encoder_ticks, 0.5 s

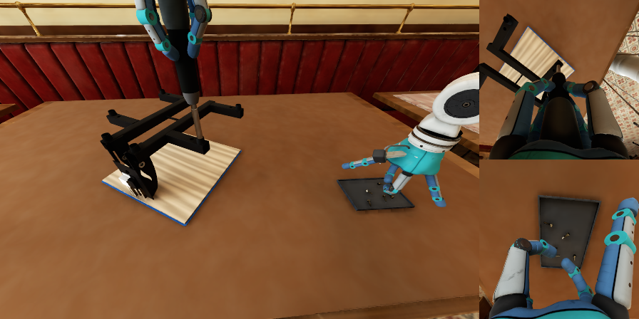R joints 71 49 -101 83 -93 54 -105, 475 -282 806, 0 0 -100, 91 -42 0, 14, tips 0 -14 111, 95 0 110, 0 14 111, -93 0 112. L joints 122 51 -117 112 -60 57 -41, 409 154 1082, 1 -3 -100, -27 -96 2, 22, tips 0 17 122, 17 0 123, 0 -18 122, -18 0 123. Torso joints 515. Base. Head 12 42. Camera 158 17 1116, 73 16 -67, 21 -98 0
2858,2601,897,2989,988,2658,856,14,0,-14,111,95,0,110,0,14,111,-93,0,112,3438,2631,722,3317,1362,2695,1587,22,0,17,122,17,0,123,0,-18,122,-18,0,123,515,0,0,2048,2185,2526

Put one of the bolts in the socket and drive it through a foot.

2858,2601,897,2988,989,2659,855,14,0,-14,111,96,0,109,0,14,111,-96,0,108,3433,2629,719,3319,1355,2687,1591,7,0,-13,100,-24,6,87,1,19,89,22,7,91,515,0,0,2048,2187,2525
